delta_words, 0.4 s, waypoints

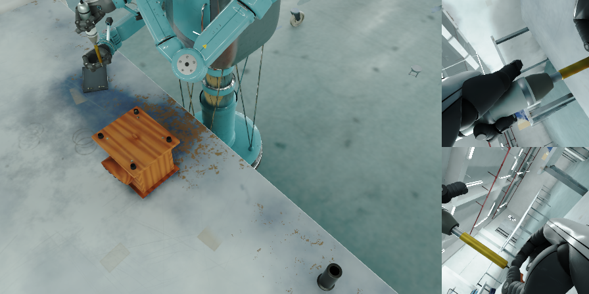R -373 809 919, 57 -21 -79, -81 -2 -58, 0, tips 18 40 106, 19 53 108, 6 44 68. L -392 663 876, -29 37 -88, 95 4 -30, 0, tips 66 -95 79, 21 -30 74, 5 -29 61. Base. Camera 1042, 1 80 59, 100 -1 0

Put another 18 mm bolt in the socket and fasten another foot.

R right 2 up 1 away 1 ccw 4t500502499i500499499m500500500 L right 0 tipaway 0t498500500i500499493m501495496 B500501500
